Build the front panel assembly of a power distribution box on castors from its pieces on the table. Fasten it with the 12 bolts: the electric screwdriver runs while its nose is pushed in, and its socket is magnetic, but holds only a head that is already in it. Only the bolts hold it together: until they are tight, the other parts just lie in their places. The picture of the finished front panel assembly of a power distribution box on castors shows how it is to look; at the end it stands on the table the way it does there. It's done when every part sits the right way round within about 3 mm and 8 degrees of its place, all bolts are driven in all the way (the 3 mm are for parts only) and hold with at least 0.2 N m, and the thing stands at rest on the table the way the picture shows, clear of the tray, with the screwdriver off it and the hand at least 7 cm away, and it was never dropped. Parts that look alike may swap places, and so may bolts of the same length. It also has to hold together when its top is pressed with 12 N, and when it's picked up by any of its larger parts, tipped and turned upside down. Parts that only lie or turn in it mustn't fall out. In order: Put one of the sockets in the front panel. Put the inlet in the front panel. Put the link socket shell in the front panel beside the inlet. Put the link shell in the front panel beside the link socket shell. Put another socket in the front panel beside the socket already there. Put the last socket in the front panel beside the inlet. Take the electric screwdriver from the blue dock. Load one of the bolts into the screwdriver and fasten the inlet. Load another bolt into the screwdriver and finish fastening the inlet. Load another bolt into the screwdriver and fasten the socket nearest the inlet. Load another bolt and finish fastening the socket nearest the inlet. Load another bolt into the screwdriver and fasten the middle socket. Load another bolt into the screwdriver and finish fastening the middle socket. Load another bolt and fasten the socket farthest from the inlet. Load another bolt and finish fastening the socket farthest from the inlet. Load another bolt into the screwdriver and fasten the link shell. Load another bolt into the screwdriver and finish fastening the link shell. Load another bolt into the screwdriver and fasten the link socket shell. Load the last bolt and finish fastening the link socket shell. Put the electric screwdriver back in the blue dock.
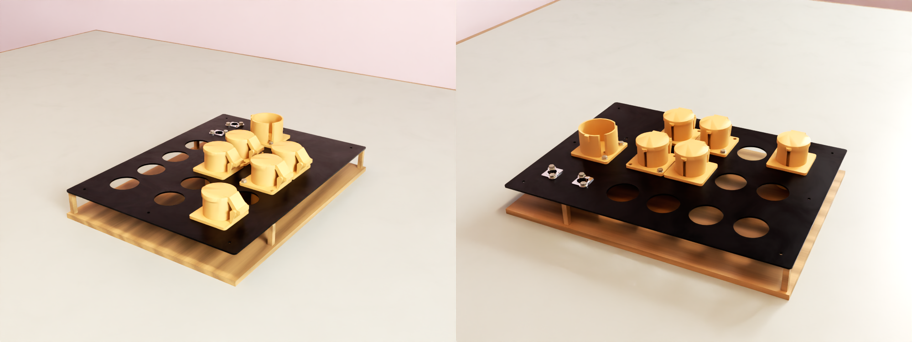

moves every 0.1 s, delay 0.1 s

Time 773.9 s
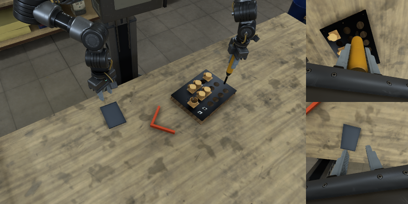C553 R461697405500600500443500418039e406607427 L609703468500600500518500402030e602614527

R513500501 L505498514500498500500 B500500577
B500500575
R498500500 L499498499 B500500572
R491499498500501500500 L497498492500501500500 B500500562
R484499495500503500500 L494498484500503500500 B500500553
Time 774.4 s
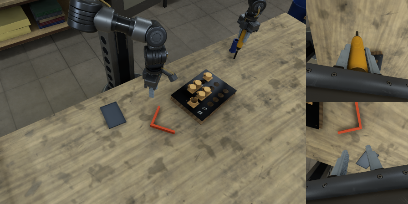C553 R510697412500600500471500404039e451607418 L632703518500600500548500412030e609614572

R477500492500504500500 L492498476500504500500 B500500541
R472501489500505500500 L492498468500505499500 B500500528
R468501487500506500500e470499493 L491498463500506499500 B500500514
R466500487500506500500 L491498462500507499500
R469500489500505500500 L491498466500506500500
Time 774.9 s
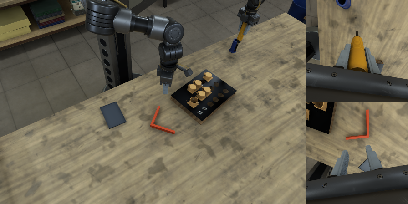C553 R519697415500600500477500403039e461607415 L634703529500600500553500415030e605615580

R478500492500504500500 L494498476500504500500
R488500497 L497499487
R496499500500501500500 L500500496
hold
hold
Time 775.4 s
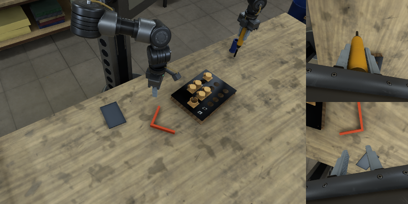C553 R509697412500600500472500404039e451608413 L631703518500600500548500412030e601616569

hold
hold
hold
hold
hold
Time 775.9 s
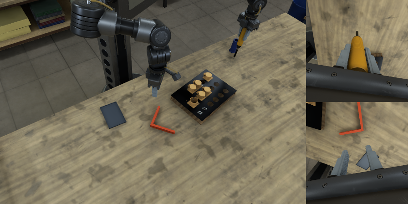C553 R509697412500600500472500404039e451608413 L631703518500600500548500412030e601616569

hold
hold
L500498504
L502497510
L506495520
